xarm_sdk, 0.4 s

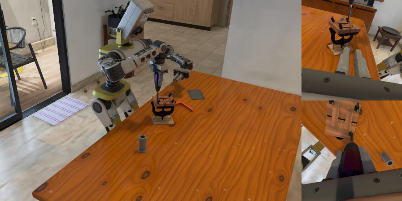R 363 -164 287, 0 1 -100, 90 -44 0, 33. L 337 150 178, 0 -98 -18, -100 1 -2, 12. Base. Camera 1055 -1539 993, -42 78 -47, 87 49 3
right.set_servo_cartesian([362.7, -164.5, 287.3, -179.8, -0.8, 63.9])
right.set_gripper_position(251)
left.set_servo_cartesian([337.2, 150.1, 177.6, -173.3, -79.8, -97.0])
left.set_gripper_position(94)
base.move(0.0, 0.0, 0.0)

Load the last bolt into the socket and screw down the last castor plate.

right.set_servo_cartesian([361.9, -163.8, 282.4, -179.8, -0.8, 63.9])
right.set_gripper_position(171)
left.set_servo_cartesian([336.9, 150.3, 177.7, -173.3, -79.8, -97.1])
base.move(-0.2, 0.0, 0.0)
